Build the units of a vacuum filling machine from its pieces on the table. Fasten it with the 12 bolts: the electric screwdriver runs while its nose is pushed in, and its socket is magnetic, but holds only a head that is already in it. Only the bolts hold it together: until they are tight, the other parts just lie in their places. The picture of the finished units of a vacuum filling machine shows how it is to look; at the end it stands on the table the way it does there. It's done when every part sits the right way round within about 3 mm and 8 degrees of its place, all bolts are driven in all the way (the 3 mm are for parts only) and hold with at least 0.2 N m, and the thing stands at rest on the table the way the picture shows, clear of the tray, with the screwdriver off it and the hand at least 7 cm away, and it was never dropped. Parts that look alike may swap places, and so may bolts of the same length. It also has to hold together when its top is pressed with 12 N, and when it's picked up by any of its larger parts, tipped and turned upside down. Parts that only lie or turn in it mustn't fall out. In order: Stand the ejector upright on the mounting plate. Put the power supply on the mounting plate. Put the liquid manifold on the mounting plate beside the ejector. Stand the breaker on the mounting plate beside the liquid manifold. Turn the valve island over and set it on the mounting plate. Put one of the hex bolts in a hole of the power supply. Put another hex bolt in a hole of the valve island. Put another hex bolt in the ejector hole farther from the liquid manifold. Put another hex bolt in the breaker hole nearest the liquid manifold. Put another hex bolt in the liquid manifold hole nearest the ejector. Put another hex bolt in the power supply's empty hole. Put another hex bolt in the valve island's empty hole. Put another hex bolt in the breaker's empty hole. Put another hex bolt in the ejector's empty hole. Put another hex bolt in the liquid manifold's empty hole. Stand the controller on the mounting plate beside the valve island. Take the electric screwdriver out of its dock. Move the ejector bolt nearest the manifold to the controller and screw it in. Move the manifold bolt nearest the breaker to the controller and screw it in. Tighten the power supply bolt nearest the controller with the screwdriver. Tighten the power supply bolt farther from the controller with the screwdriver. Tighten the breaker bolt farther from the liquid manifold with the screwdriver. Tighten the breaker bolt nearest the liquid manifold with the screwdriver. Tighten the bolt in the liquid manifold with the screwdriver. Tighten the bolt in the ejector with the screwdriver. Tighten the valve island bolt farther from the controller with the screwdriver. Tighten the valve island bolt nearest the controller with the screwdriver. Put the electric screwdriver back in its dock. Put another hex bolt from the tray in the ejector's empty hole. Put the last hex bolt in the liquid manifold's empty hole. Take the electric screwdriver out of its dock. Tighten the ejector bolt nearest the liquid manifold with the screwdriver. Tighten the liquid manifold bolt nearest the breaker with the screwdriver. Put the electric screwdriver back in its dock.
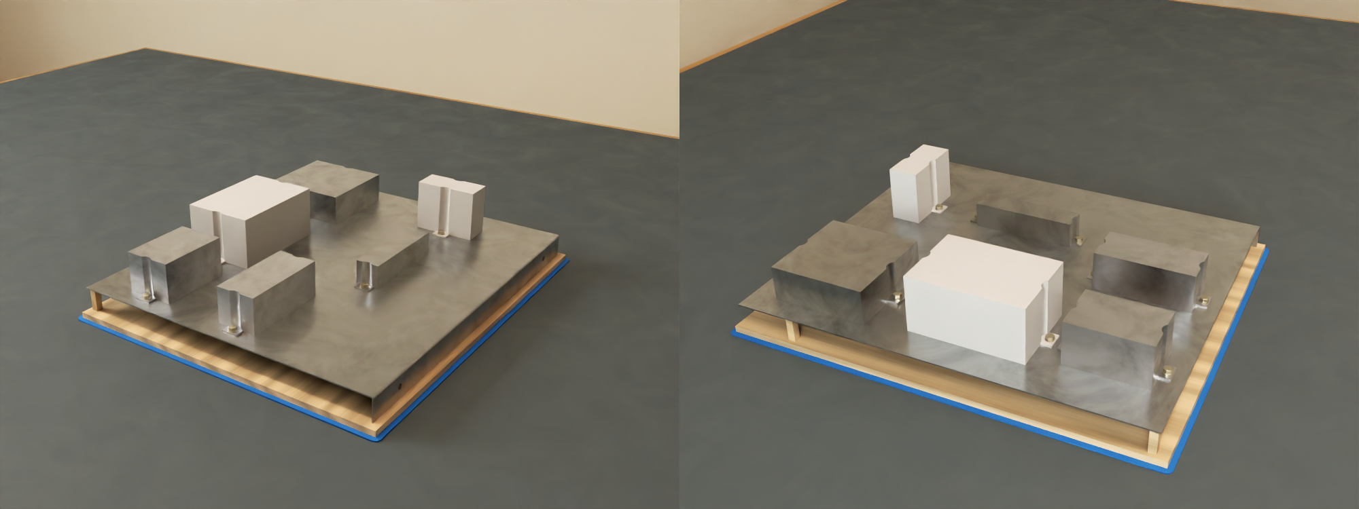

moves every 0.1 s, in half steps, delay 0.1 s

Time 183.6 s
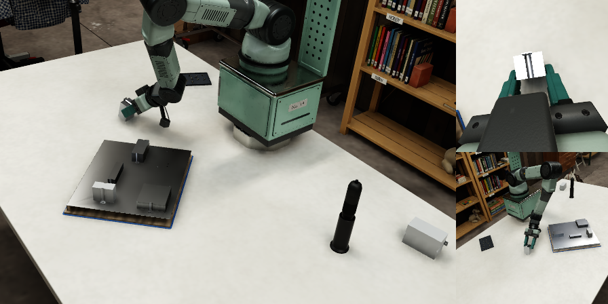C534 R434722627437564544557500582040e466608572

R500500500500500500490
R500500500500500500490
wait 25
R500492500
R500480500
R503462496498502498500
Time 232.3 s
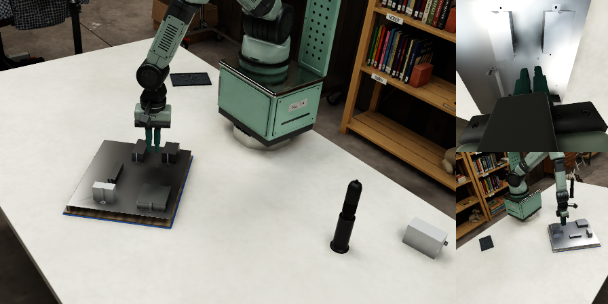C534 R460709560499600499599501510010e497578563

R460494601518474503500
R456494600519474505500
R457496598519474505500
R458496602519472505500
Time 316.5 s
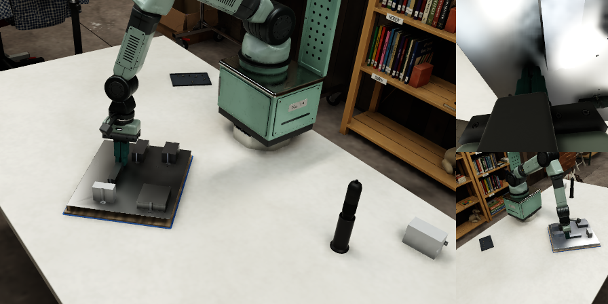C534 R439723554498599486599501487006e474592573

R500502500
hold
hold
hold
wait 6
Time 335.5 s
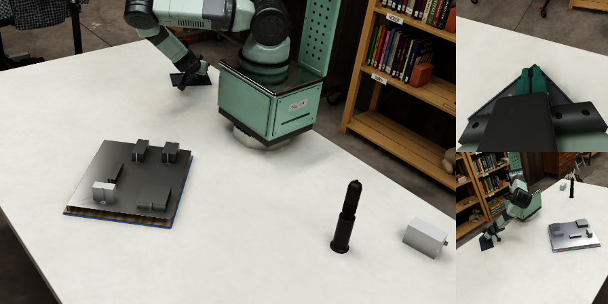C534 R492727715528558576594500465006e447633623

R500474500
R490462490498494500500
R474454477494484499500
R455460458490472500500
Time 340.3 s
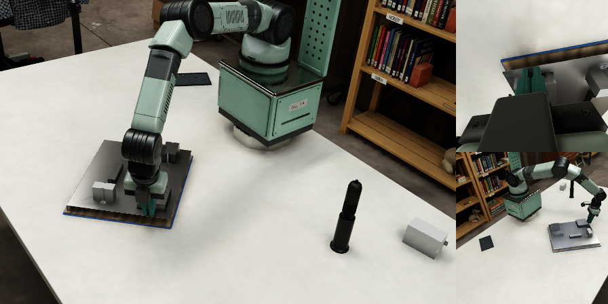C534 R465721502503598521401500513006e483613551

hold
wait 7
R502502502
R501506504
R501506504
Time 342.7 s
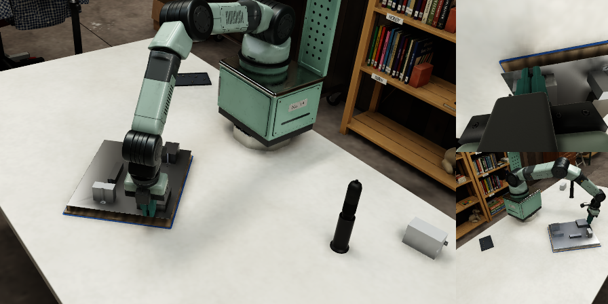C534 R465722503503598521401500513006e483613551

hold
R500504500
R500504500500498500500
hold
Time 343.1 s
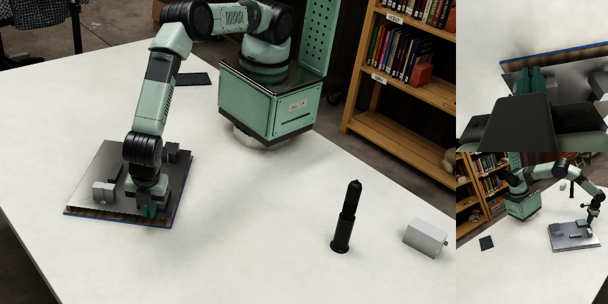C534 R465723503503598521401500513006e483614551

R500502500
hold
R500502500
R500504500
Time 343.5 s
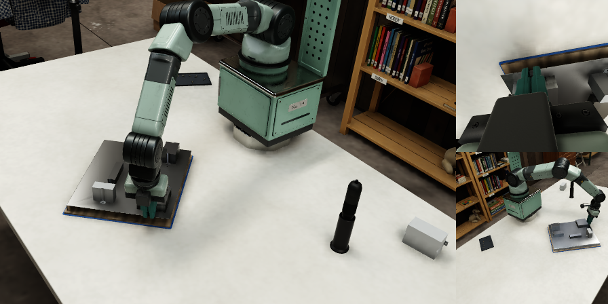C534 R465723503503598521401500512006e483614551

hold
R500502500
hold
hold
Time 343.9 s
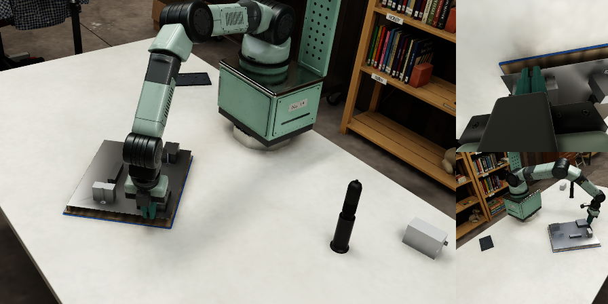C534 R465724503503598521401500512006e483615551

hold
hold
hold
hold
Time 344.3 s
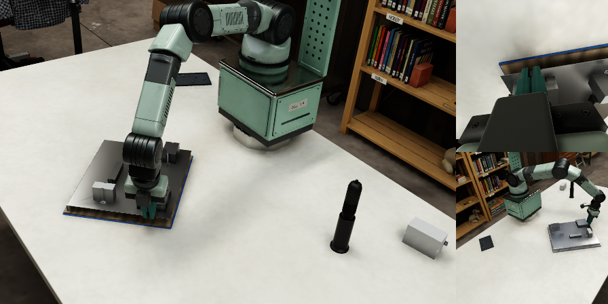C534 R465724503503598521401500512006e483615551

hold
hold
Re521496483
Re521496483
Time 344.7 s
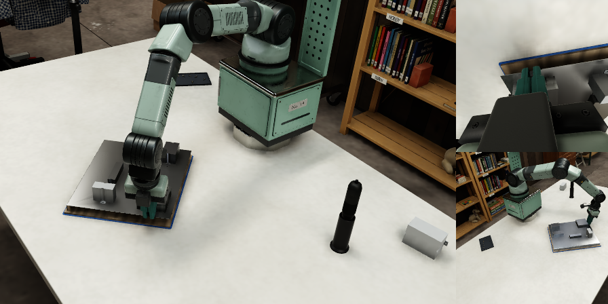C534 R465724503503598521401500512006e483615551

Re521496483
R500502500500500500504e521496483
hold
hold
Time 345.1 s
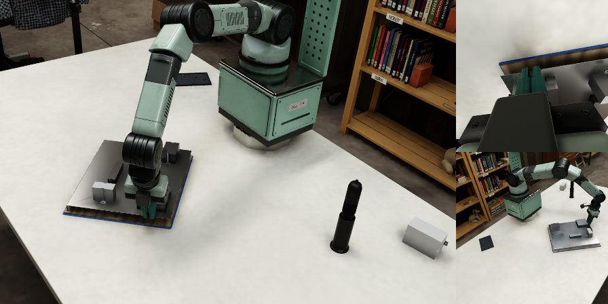C534 R466724503503598521401500512010e486614549

hold
hold
hold
hold
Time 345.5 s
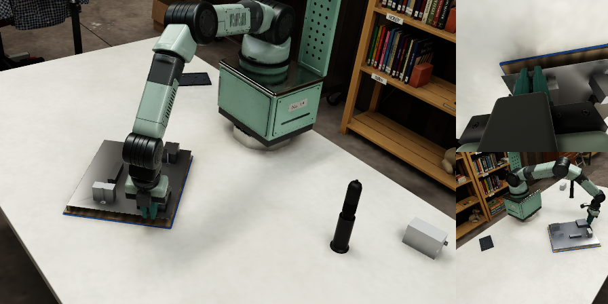C534 R466724503503598521401500512010e486614549

hold
hold
hold
hold
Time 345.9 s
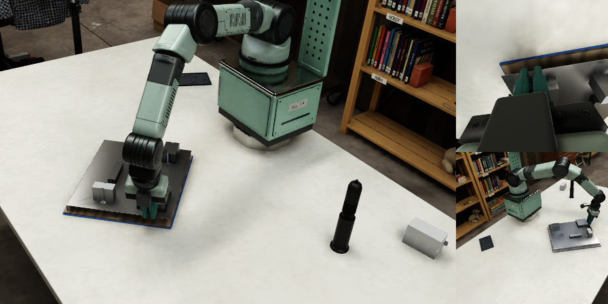C534 R466724503503598521401500512010e486614549

hold
hold
hold
hold
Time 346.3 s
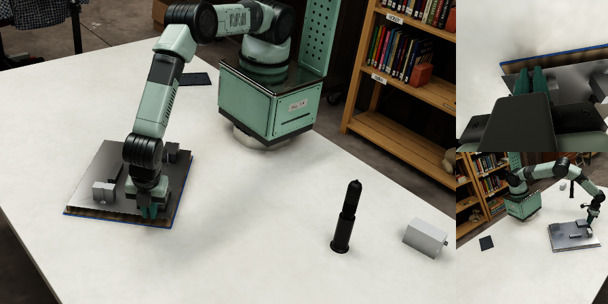C534 R466724503503598521401500512010e486614549

hold
hold
hold
R498500500
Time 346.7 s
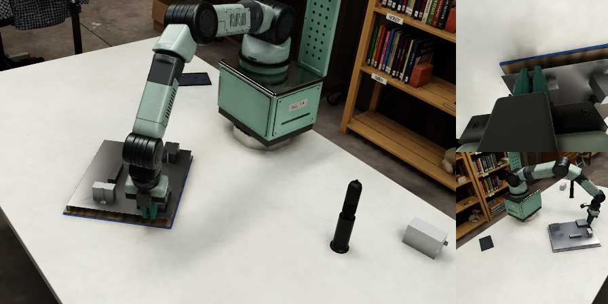C534 R466724503503598521401500512010e486614549

R498490498
R497474493
R497456491
R494444501
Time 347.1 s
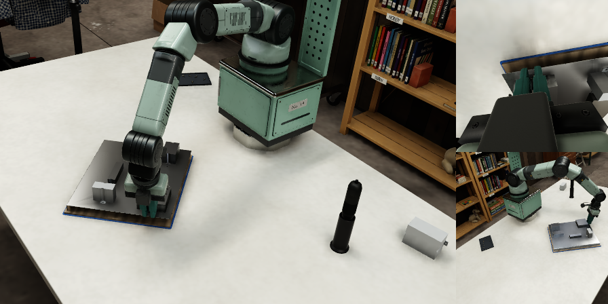C534 R465720502503598521401500512010e486611550

R486452532
R479466563
R473480587498500500500
R469490598
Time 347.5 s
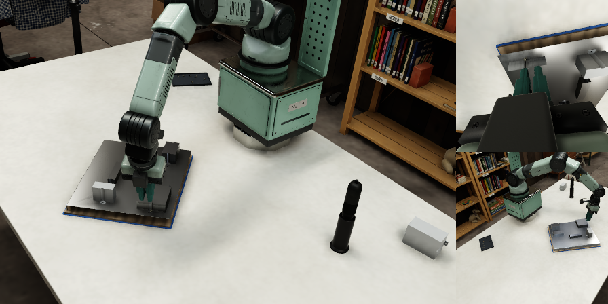C534 R462711511502598520401500512010e483598558

R470494602498498500500
R470492602
R475492599498498500500
R479494598498496500500
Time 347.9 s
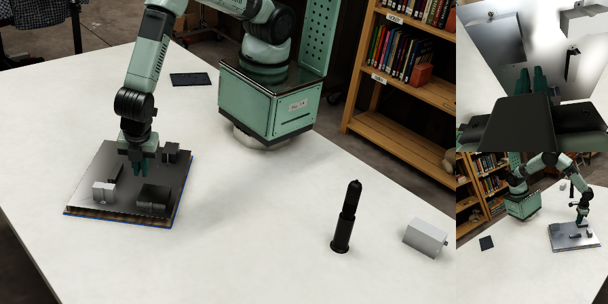C534 R456709533502598519401500511010e479588570

R483494601498494500500
R484494603500492500500
R489494600498490500500
R490494604498488502500
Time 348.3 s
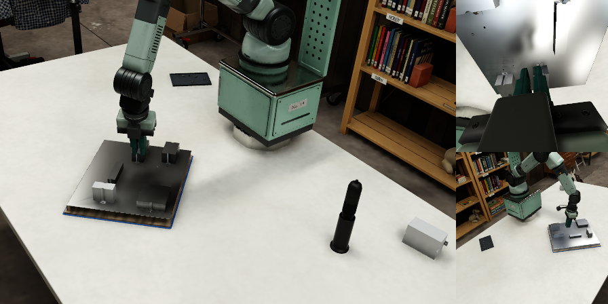C534 R452708555502599517400501505010e476580582

R490494604498486502500
R489496602498484500500
R485496601498482500500
R480498604498480500500
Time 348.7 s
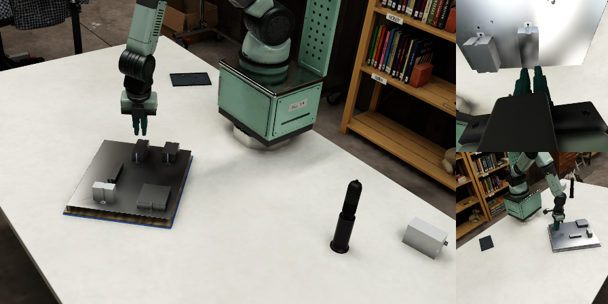C534 R450707577499599515400500494010e475575595

R474498601498480500500
R470500600498478500500
R475500599496476499500
R478498602496476499500
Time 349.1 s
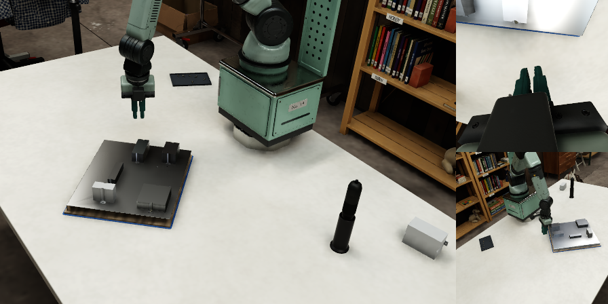C534 R445707600497599513403500477010e472573612

R485500599496476499500
R489502602494478497500
R497502597490480496500
R503502598489480494500
